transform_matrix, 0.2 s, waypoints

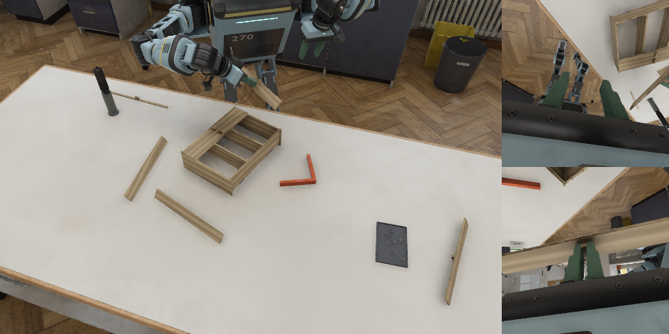R 551 -97 303, -17 72 -67, -95 -30 -9, 7. L 517 111 363, -20 -17 -96, 22 -97 12, 48. Base. Camera 1619 -296 1107, -65 11 -75, 19 98 -2
right matrix: 0.266 -0.949 -0.169 0.551 -0.621 -0.303 0.722 -0.097 -0.737 -0.087 -0.671 0.303; gripper: 0.007
left matrix: 0.954 0.218 -0.205 0.517 0.185 -0.968 -0.169 0.111 -0.235 0.123 -0.964 0.363; gripper: 0.048
base: 0.000 0.000 0.000

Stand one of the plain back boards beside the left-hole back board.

right matrix: 0.515 -0.843 -0.152 0.555 -0.595 -0.480 0.645 -0.108 -0.617 -0.242 -0.749 0.287; gripper: 0.000
left matrix: 0.959 0.240 -0.150 0.536 0.236 -0.971 -0.045 0.154 -0.157 0.008 -0.988 0.339; gripper: 0.054
